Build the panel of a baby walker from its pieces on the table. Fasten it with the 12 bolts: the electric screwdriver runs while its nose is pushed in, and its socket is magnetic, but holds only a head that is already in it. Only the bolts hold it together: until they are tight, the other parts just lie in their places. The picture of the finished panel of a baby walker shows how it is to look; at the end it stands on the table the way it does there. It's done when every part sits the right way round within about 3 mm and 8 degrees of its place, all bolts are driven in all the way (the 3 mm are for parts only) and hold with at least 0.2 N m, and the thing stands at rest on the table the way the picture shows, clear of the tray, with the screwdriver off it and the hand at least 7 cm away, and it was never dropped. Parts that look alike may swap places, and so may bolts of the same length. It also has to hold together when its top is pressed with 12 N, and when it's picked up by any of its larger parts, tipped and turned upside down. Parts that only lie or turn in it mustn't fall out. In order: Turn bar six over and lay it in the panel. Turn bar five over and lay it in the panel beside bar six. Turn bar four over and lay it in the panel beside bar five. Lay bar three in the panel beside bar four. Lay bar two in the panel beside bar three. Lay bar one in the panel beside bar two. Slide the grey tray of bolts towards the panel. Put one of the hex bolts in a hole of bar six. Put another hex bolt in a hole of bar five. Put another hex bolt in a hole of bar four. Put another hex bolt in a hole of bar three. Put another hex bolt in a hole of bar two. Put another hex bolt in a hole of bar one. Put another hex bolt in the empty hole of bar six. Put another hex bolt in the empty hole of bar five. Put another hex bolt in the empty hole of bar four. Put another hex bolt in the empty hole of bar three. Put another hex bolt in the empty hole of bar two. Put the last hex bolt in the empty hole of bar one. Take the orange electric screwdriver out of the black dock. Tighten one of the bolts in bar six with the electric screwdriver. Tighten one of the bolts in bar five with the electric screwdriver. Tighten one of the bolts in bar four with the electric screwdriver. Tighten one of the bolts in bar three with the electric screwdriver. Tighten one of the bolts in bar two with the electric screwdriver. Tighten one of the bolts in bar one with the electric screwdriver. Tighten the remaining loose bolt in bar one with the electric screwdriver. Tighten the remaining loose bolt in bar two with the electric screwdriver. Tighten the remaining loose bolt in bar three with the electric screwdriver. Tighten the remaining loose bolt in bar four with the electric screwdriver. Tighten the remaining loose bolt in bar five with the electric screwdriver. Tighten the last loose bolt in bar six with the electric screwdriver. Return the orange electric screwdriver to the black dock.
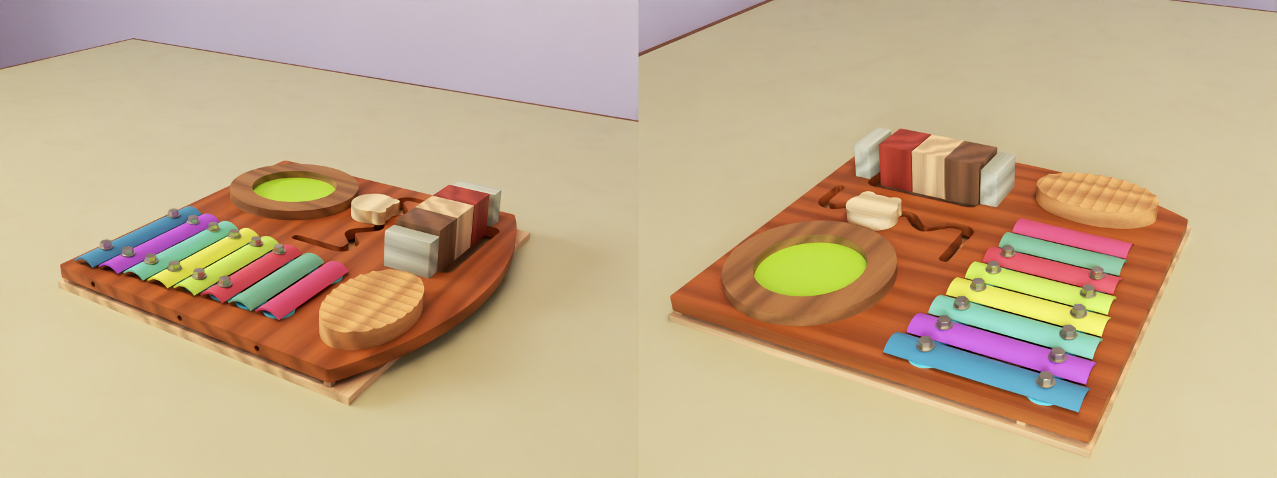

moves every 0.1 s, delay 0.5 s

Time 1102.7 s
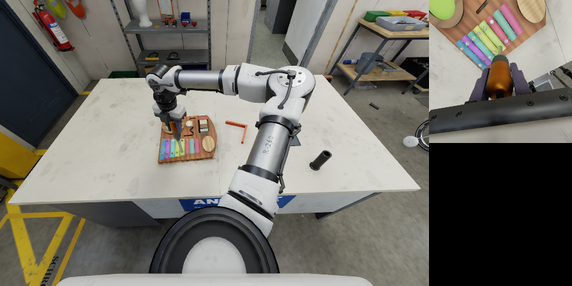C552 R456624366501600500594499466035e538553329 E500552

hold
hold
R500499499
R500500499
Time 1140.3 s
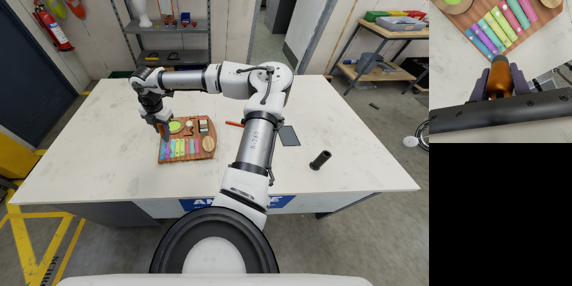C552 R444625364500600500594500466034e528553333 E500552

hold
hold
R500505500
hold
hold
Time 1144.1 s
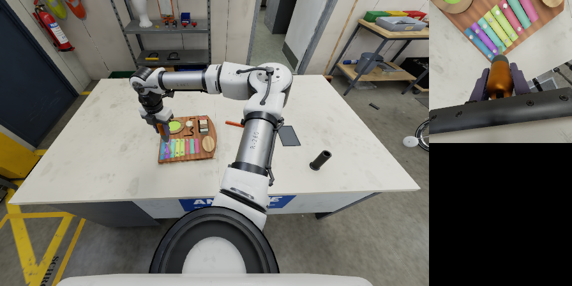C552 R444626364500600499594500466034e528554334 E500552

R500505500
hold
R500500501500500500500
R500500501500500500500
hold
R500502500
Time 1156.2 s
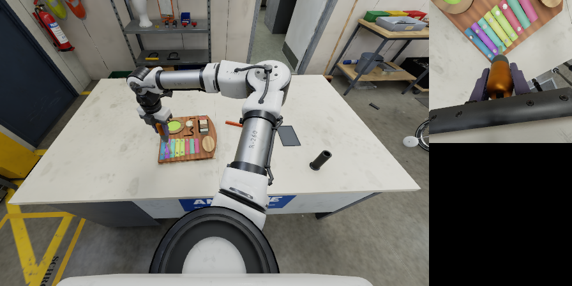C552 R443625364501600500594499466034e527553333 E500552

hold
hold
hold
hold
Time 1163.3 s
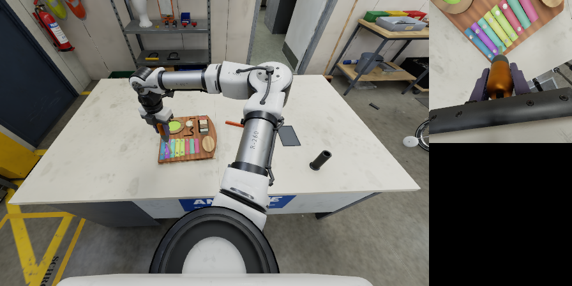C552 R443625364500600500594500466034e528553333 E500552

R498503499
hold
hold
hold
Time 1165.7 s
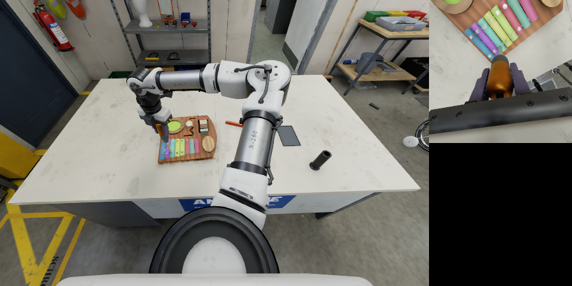C552 R443625363501600500594499466034e527552334 E500552

hold
hold
hold
hold
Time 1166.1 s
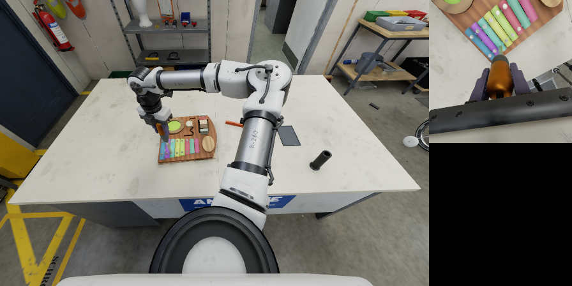C552 R443625363501600500594499466034e528552333 E500552

hold
hold
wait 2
R500501500
hold
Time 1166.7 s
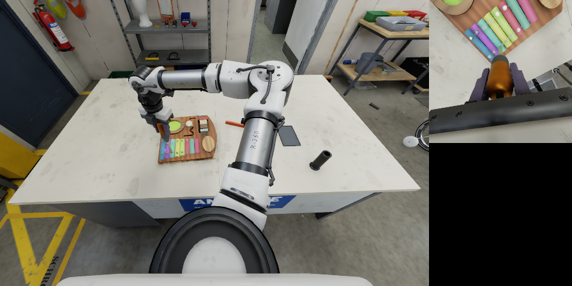C552 R444624364501600500594499466034e528552333 E500552

R500503500
R501504500
R501504500
R501504500
R500505500
R500505500
R500505500
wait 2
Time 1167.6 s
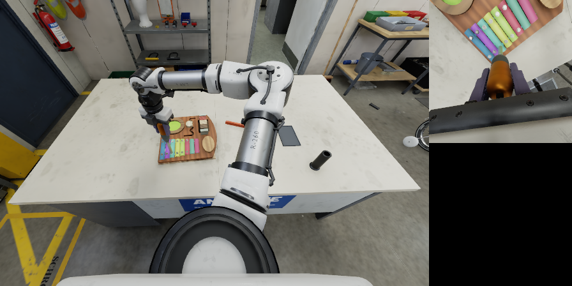C552 R444625364500600500594500466034e528553333 E500552

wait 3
R501505501
hold
R501505500
R500500500
hold
R501501501
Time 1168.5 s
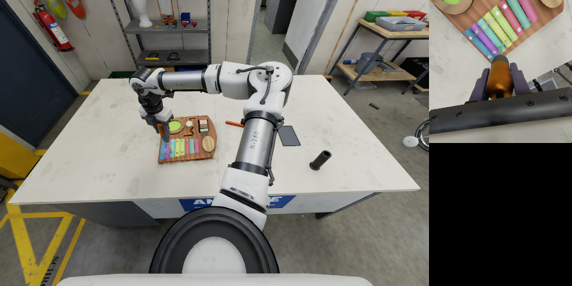C552 R444626364500600500594500466034e528553334 E500552

hold
hold
hold
hold
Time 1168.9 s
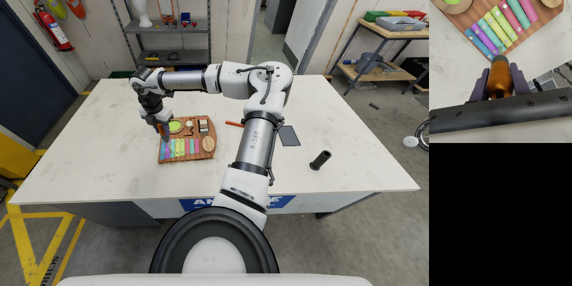C552 R444625364500600500594500466034e528553333 E500552

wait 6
R502501501
R502500501
hold
hold
hold
hold
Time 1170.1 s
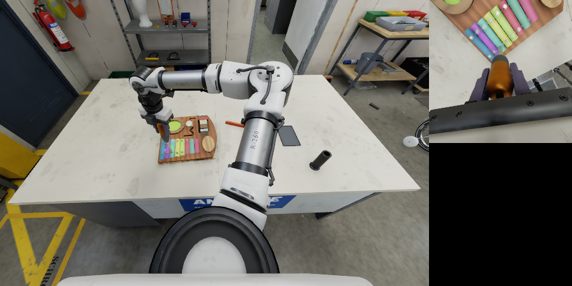C552 R444625364500600500594500466034e528553333 E500552

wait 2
R500501500
R500502500
hold
R501503501
R500504501
R500505501
R500505500
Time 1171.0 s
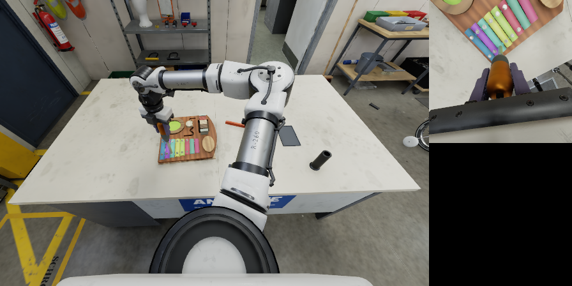C552 R444625364500600500594500466034e528553333 E500552

R500505500
R500505500
hold
R501505500
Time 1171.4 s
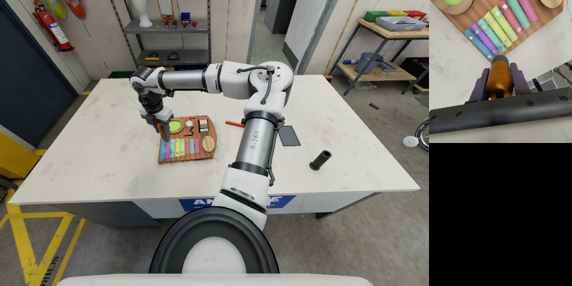C552 R444625364500600500594500466034e528553333 E500552

hold
R500500501
R500500501
R500501500
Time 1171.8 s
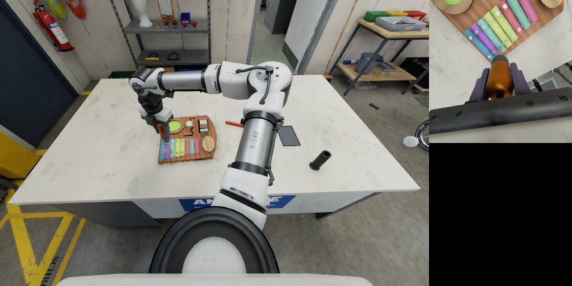C552 R444626364501600500594499466034e528553334 E500552

hold
hold
hold
hold
hold
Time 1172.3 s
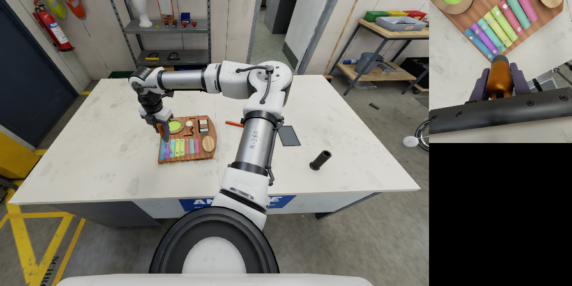C552 R444625364501600500594499466034e528553333 E500552

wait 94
R501497500
R500491499
R499490496
R497491492
R498496493
hold
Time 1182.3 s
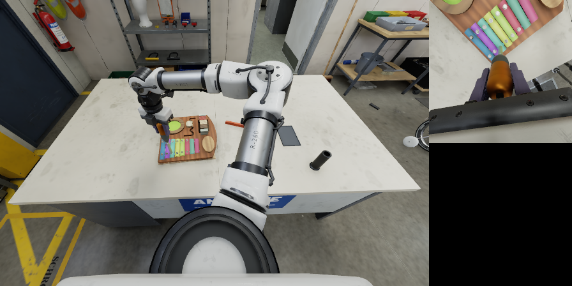C552 R444624364501600500594499466034e528552333 E500552

hold
hold
hold
hold
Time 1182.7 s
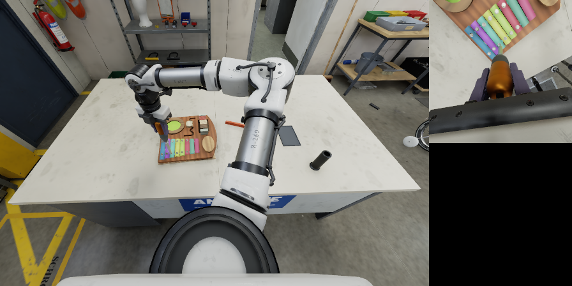C552 R443622361501600500594499466034e528550333 E500552

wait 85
R499499500
R496500500
R494501500
R494502500
R496503500
R497503500
R499504500
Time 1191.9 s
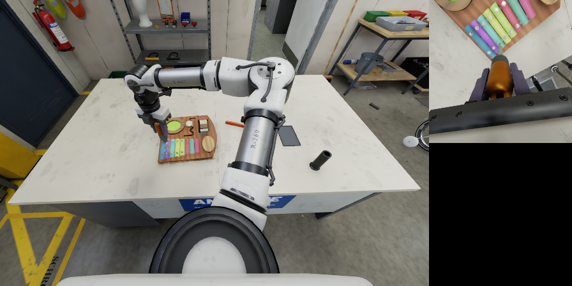C552 R442622361501600500594499466034e527550333 E500552

R499504500
R500503500
R501500501
hold
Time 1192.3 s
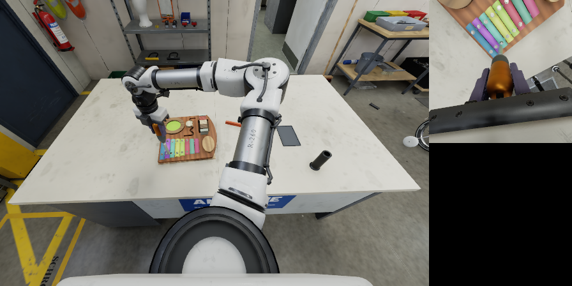C552 R440624361501600500594499466034e525551334 E500552

hold
R501499500
R502499501
hold
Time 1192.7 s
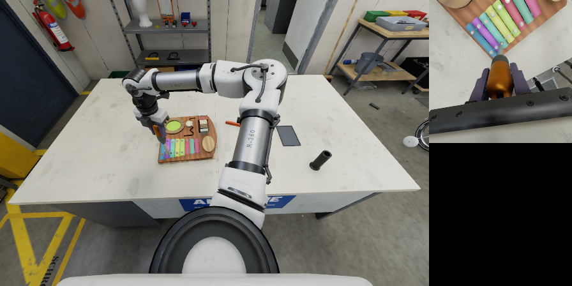C552 R440625362501600500594499466034e525552334 E500552

R502499501
hold
R501499501
R501499501
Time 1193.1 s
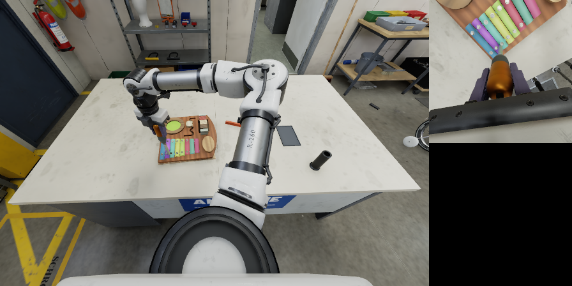C552 R441625362501600500594499466034e526552334 E500552

hold
hold
hold
hold
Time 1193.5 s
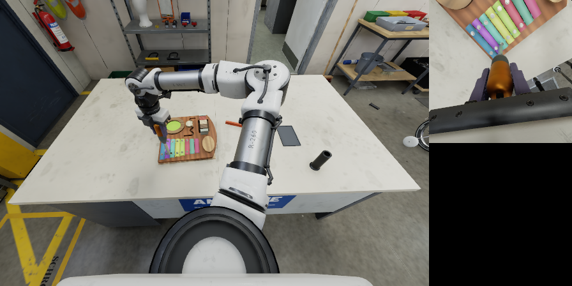C552 R441625362500600500594500466034e526552334 E500552

hold
hold
hold
hold
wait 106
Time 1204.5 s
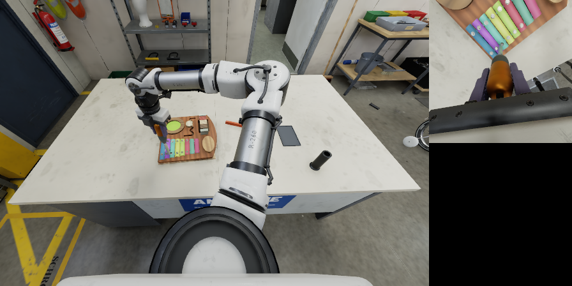C552 R441625362500600500594500466034e526552334 E500552

hold
hold
hold
hold
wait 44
